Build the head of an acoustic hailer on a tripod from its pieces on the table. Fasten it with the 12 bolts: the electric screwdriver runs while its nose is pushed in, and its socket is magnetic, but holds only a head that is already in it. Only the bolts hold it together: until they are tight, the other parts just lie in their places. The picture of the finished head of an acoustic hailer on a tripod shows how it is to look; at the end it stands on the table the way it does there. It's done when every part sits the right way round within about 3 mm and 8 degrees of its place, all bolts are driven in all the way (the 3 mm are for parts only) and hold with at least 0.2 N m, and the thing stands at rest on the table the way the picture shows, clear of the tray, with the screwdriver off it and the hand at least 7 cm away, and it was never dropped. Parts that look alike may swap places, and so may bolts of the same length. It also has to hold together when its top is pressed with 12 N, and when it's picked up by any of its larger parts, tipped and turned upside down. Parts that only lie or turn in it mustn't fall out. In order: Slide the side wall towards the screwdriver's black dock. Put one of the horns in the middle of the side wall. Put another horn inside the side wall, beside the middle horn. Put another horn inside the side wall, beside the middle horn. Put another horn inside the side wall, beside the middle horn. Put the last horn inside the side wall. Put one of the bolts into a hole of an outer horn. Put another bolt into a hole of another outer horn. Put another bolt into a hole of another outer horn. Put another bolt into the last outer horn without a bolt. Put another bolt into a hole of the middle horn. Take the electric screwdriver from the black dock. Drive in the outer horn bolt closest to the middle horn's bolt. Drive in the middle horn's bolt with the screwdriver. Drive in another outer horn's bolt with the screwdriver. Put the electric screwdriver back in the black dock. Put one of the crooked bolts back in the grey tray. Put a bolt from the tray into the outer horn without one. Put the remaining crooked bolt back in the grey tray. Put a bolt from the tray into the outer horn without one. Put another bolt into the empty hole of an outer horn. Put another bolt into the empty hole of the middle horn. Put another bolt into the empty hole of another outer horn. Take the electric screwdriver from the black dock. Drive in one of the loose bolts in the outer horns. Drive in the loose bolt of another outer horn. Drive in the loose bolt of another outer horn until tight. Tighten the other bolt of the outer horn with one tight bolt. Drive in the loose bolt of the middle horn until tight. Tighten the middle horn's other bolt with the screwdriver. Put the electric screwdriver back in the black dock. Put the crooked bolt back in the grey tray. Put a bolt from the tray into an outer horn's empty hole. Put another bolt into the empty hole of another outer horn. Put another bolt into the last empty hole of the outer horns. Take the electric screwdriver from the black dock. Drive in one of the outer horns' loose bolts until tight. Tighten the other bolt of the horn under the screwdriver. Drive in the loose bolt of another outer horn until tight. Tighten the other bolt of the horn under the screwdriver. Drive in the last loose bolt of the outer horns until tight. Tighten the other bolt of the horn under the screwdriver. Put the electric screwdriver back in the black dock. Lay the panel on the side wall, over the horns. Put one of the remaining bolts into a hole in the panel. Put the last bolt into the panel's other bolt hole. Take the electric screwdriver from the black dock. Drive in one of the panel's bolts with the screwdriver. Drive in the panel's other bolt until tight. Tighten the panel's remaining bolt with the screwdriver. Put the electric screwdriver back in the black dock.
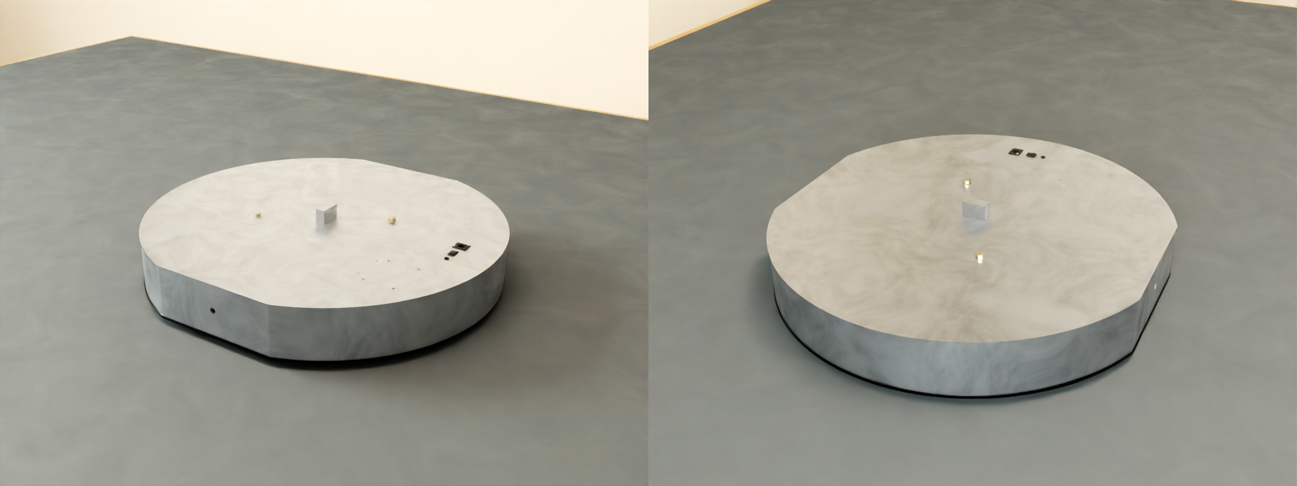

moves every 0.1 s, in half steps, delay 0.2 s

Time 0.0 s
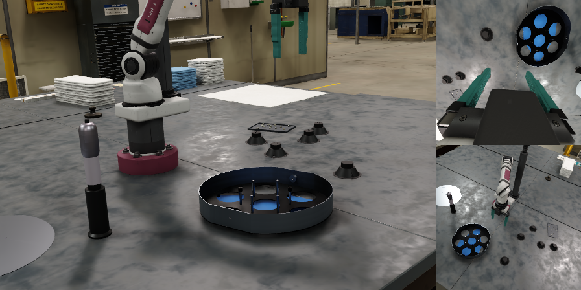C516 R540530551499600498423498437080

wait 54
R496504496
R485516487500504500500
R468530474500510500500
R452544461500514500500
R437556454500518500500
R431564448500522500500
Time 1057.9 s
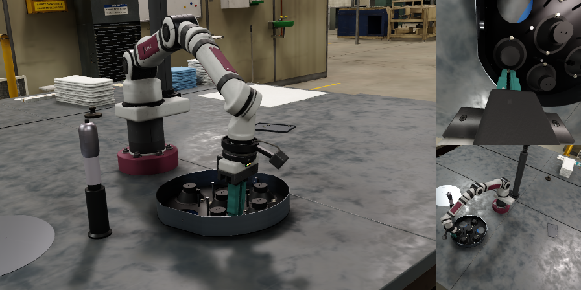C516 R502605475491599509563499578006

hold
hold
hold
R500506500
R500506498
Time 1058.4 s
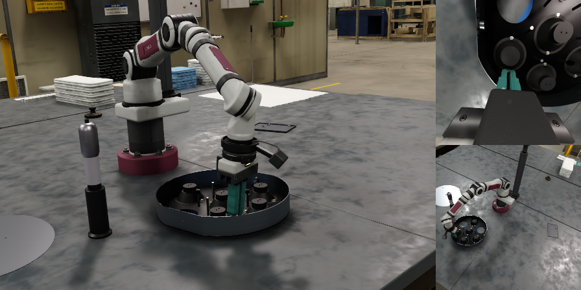C516 R502605475491599509563498578006

hold
R502504498
hold
R500504498
hold
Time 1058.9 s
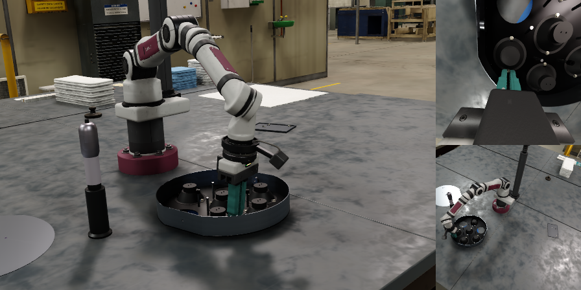C516 R502605475491599509563498578006

hold
hold
hold
hold
hold
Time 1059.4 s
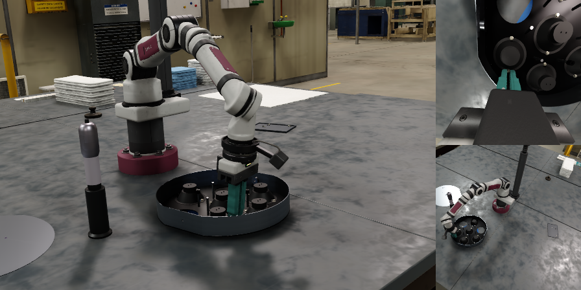C516 R502605475491599509563498578006

hold
hold
R500504500
R500502500
hold
hold
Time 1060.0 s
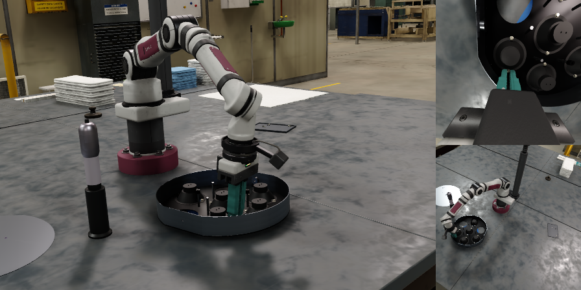C516 R502605475491599509563499578006

hold
hold
hold
hold
hold
R500500500500500500506
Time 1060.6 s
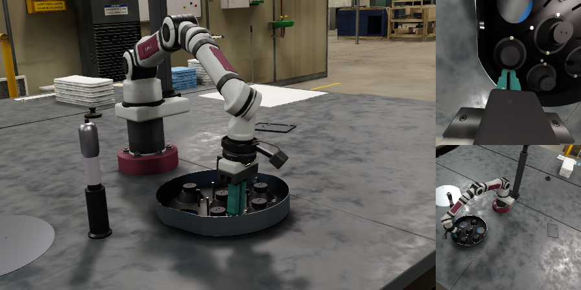C516 R502605475491599509563499578006

hold
hold
hold
hold
hold
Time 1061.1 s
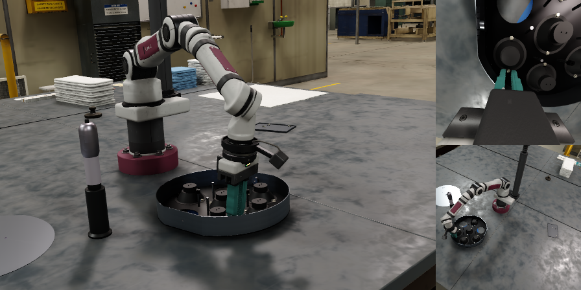C516 R502605475491599509563499578012

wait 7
R498494500
R496478502
R496466504
R498464504
R498474502
R498486500
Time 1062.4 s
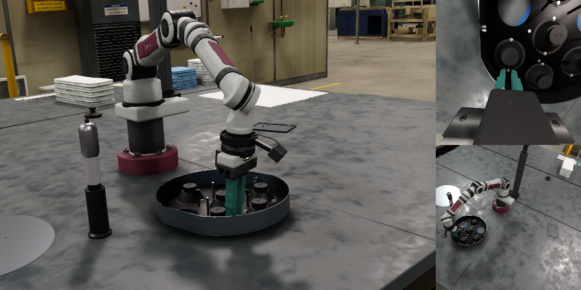C516 R501600476491599509563499578012

hold
hold
hold
hold
hold
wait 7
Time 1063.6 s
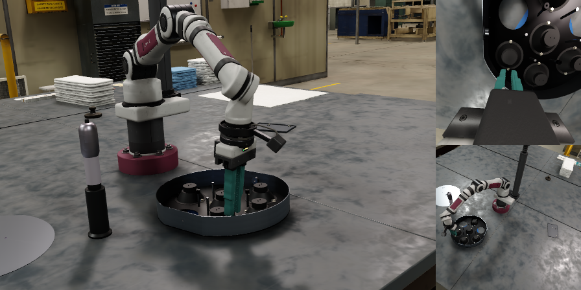C516 R501597476491599509563499578012

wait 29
R500496502500498500500
R500482504498490502500
R503470514494478504500
R510464535490462507500
R518466559488448509500
R525474577489438511500
R527484583489434511500
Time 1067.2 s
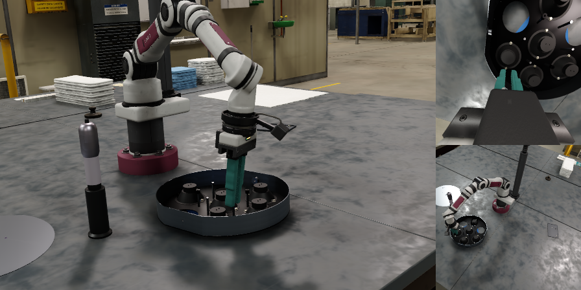C516 R503592481487599501546505589012

R525492581491432513500
R523498579493430514500
R523500579493432514500
R525502579495432514500
R525502579495432516500
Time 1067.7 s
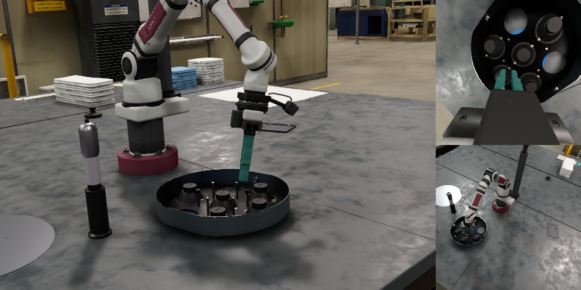C516 R510588502481597482487516598012

R525504577495432518500
R523504579495432518500
R523504577495432518500
R522506575495432520500
R520506573495432522500
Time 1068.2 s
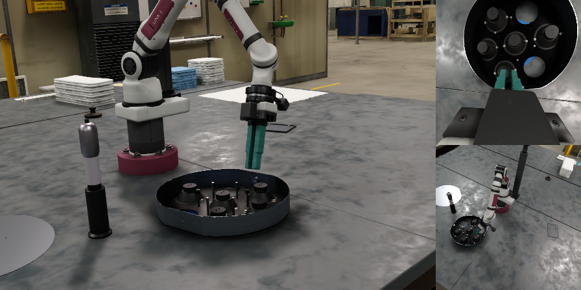C516 R516589522484592465432515571012

R520504573495432522500
R520504573495434522500
R518504573495434522500
R518504573493434524500
R518504573493434524500
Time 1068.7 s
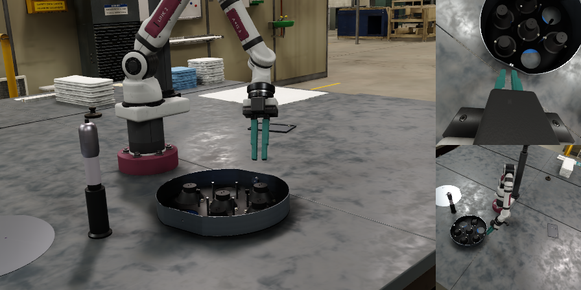C516 R521590542492587451402501519012

R518504571493434524500
R518502569491434525500
R520500569490434527500
R518500571490436527500
R516502571488436527500
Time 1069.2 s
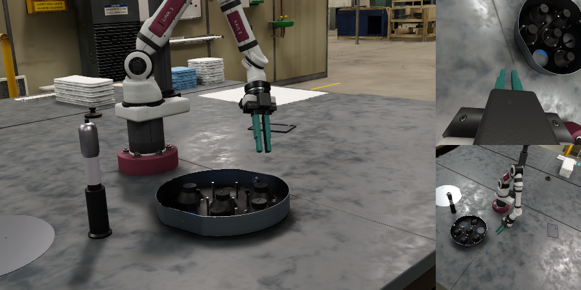C516 R525591561504582443410479463012

R514504571488436527500
R514504571486436527500
R514502569485436525500
R516502569483436525500
R514502571481436525500
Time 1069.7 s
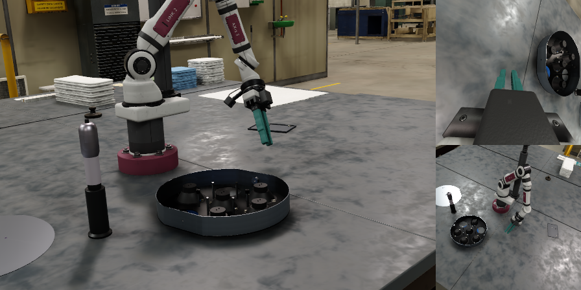C516 R528592579519577439451454426012

R512502573479438525503
R512502573479438525500
R512502573477438525497
R510502576475436525500
R510504576475438524500
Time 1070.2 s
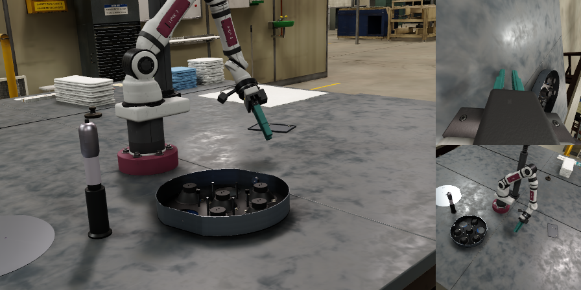C516 R530592597536573441506435424015

R508504576473438522500
R509502578473438522500
R511502580471438520500
R511504580469440518500
R509502580467440518500
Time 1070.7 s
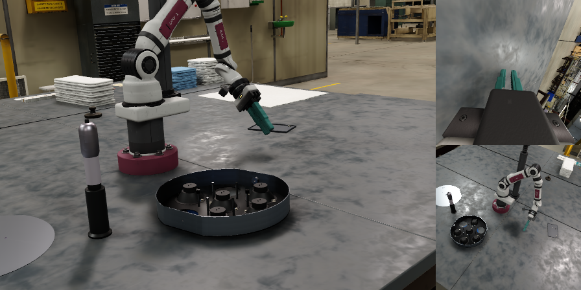C516 R532592615552568449555427459011

R509502582465440516500
R507502586465440514500
R503502586465440512500
R501502586463440510500
R499502586460442508500
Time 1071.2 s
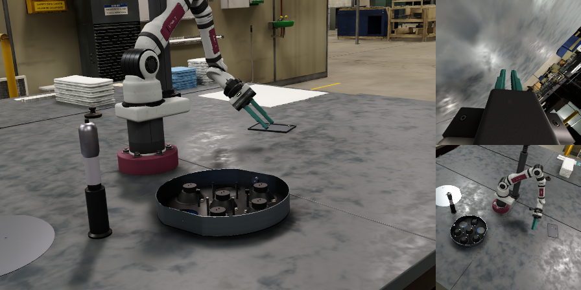C516 R534592636567562460572433516011

R499502588460442506500
R501500592460442504500
R502498596460442500500
R500500596458444496500
R500506596457444493500
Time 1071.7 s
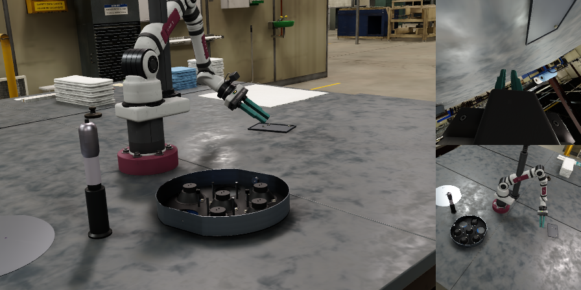C516 R535592658580555476553453571011

R500512594457446491500
R499518590461450486500
R501526580467456486500
R499534558473464488500
R500536536479472489500
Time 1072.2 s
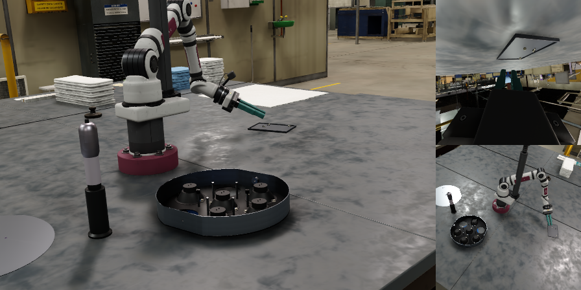C516 R535594681590543496512484598011

R499534518488482495500
R500528508
R500516502500498500500
hold
hold
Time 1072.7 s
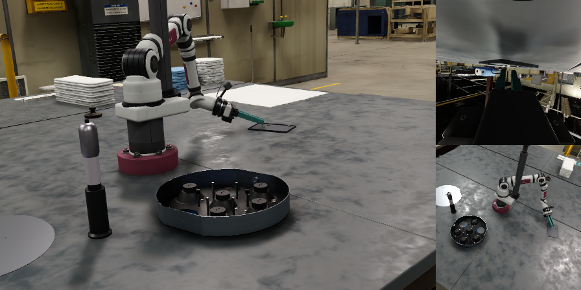C516 R535602688592539506495497600011

hold
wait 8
R502502500
R504504498
hold
hold
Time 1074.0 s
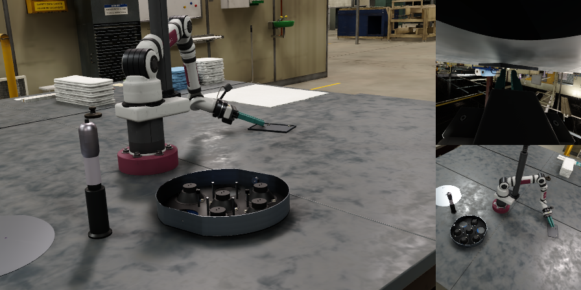C516 R535603688592538506495496600011

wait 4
R500502500
hold
hold
R500502500
hold
hold
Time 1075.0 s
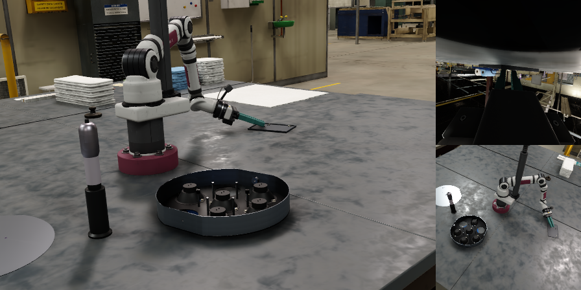C516 R535603688592538506495496600011

R500502500
hold
R500502500
R500502500
hold
R500502500
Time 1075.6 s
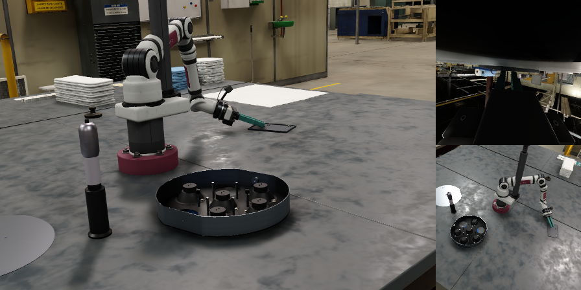C516 R535604688592538506495496600011

R500502500
R500502500
R500502500
hold
hold
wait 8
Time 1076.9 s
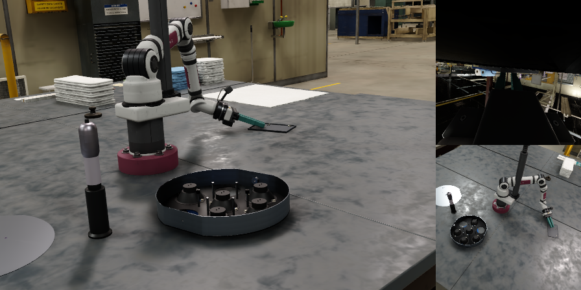C516 R535604688592538506495496600011

hold
R500502500500500500496
hold
hold
hold
R500502500500500502497
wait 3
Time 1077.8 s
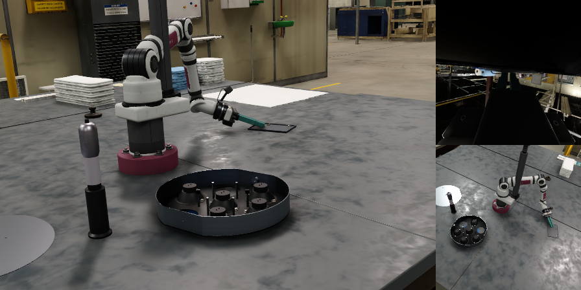C516 R535604688592538506495496600006

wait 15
R500496500
R500480498502502502500
R499462490508508506500
R498452466521524513500
R498454440533538518500
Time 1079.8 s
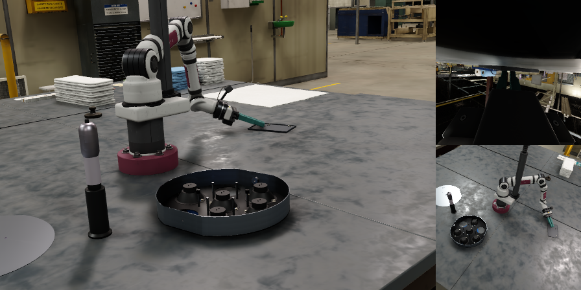C516 R535602688592539506496495600006

R499466420541546522500
R499478410545550519500
R501488410547554515500
R501492412545558511500
R501496412545558507500
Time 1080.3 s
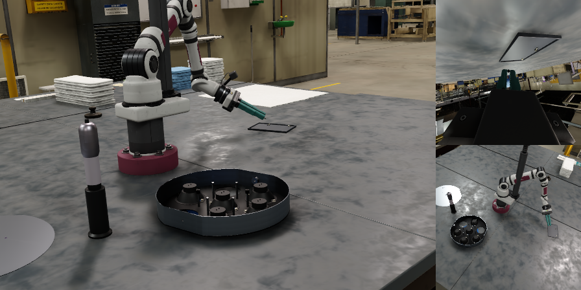C516 R535593670584554491532466588006

R499500414544560503500
R497500414542560502500
R497496416542560500500
R499496416540562496500
R499498418540564494500
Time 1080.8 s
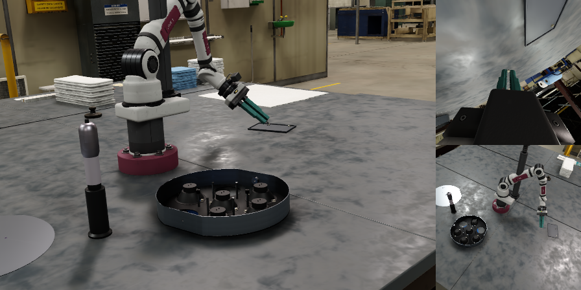C516 R534593648572565475568441543006

R499500420538562492500
R497498422535562490500
R497498424535562488500
R497498424535564486500
R496498424533564484500
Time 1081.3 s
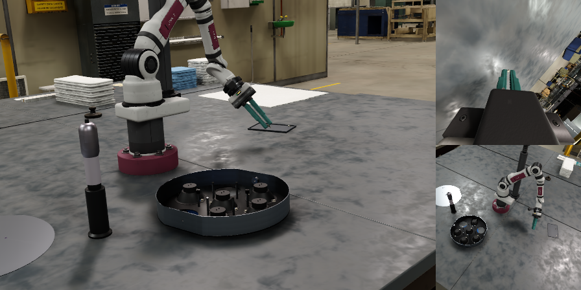C516 R533593629560571463570431482006

R494496424531562484500
R494496426529564484500
R494496428529564482500
R496498430527564480500
R496498428527564480500
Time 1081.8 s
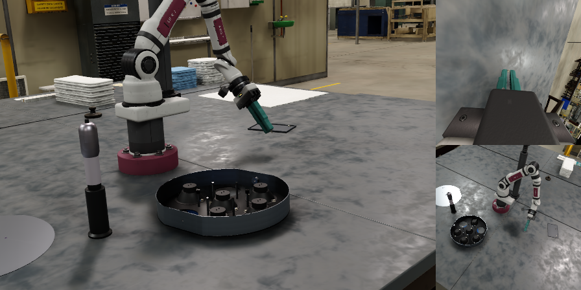C516 R532592611547576455535437431006

R496498428525564480500
R496496430525564478500
R496496432523564479500
R494496430521564479500
R494496430521564477500
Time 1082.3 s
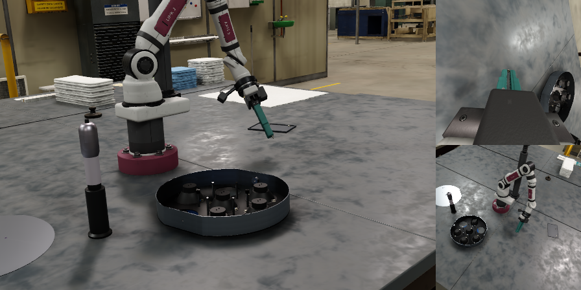C516 R531592593534580451479455413006

R494496432519566477500
R494494434519566477500
R494494434519566477500
R494496432517564477500
R494498432515566479500
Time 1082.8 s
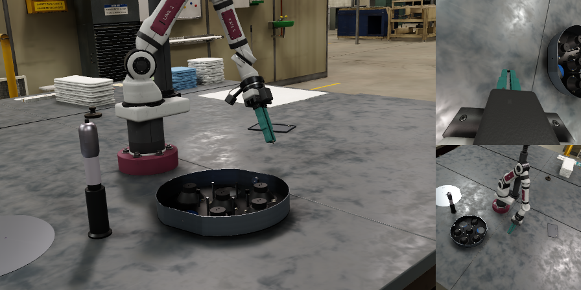C516 R530591576521584450427480435006

R496496434515566477500
R494496434513566477500
R494496432513566477500
R494496432513566479500
R494496430513566479500
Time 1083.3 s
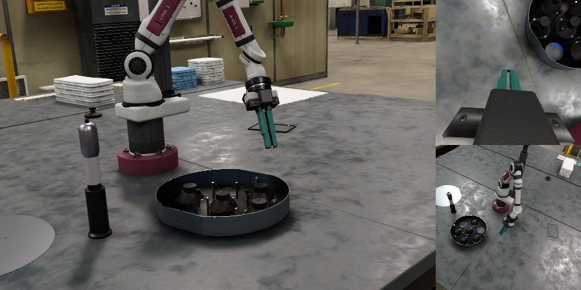C516 R529590559510588454401504487006

R494498428511568479500
R496500428511568479500
R496500430511568479500
R494496430511566481500
R494496430511566483500
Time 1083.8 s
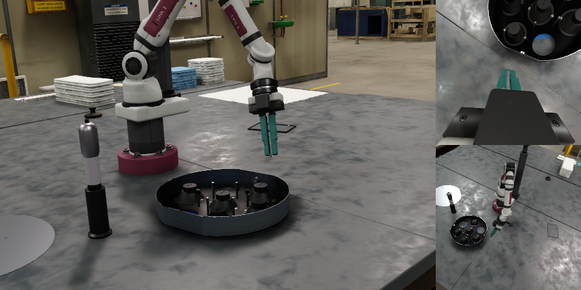C516 R528589540501592462414520546006

R494496428511568483500
R494496428509568483500
R494496424509568483500
R495498422511568485500
R493498420511568485500
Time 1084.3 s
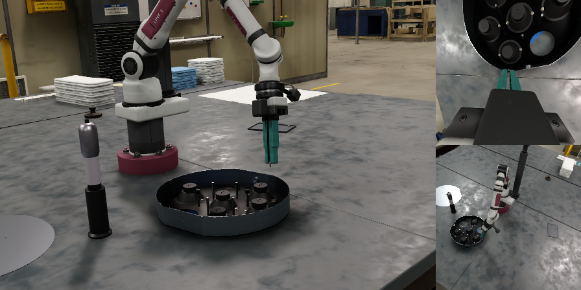C516 R526588521496596473459523588006

R493498420513568487500
R495500418513568487500
R495506416513568487500
R495514420513564489500
R496522430514558491500
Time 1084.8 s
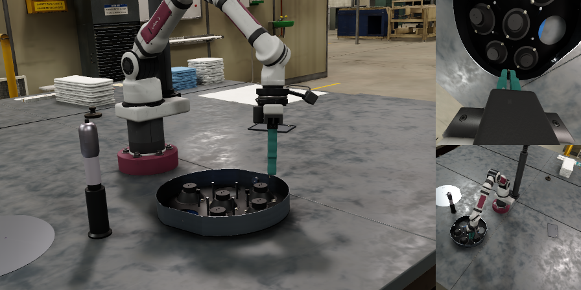C516 R524588499495599489521512597006

R497532446512548493500
R498536464510538493500
R499536482506522496500
R500528496
R500516500
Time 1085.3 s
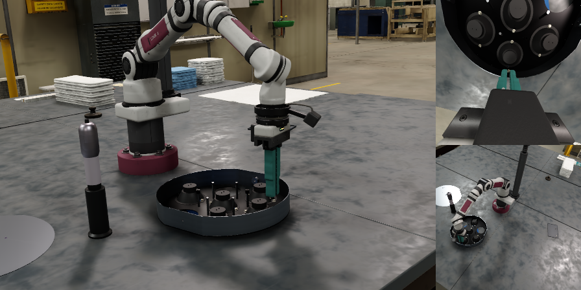C516 R522595485500600502561499579006

R502506500498500500500
hold
R500500500
hold
hold
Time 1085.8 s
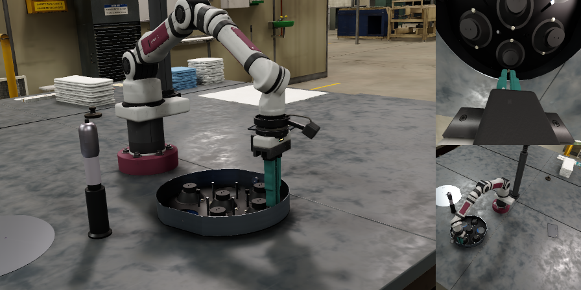C516 R522598485500600502563499578006

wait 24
R500502500
R504516500
R506530500
R506534498
R504520498
R502506500
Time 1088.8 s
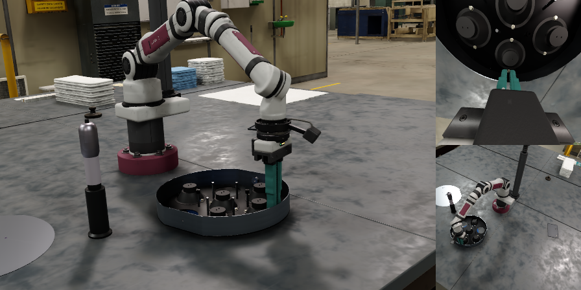C516 R523602485500600502563499578006

hold
hold
hold
hold
R500504500
R500506500
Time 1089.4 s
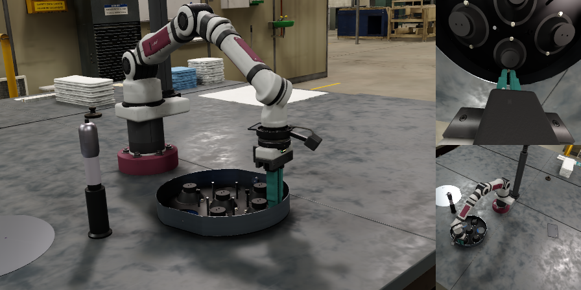C516 R523603485500600502563499578006

R500506500
R500506500
R500506500
R500506500
hold
